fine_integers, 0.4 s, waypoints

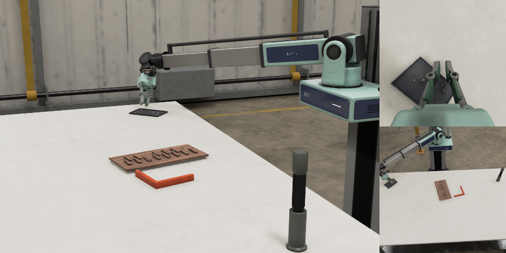R 659 -580 63, 29 69 -66, 94 -7 34, 12. Base. Camera 1271 1816 601, -31 -91 -26, -95 33 -1
65946,-57966,6337,-17931,-19264,-11136,1215,0,0,0

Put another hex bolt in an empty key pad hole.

64808,-66501,5635,-20799,-12371,-11355,1214,0,-16,0
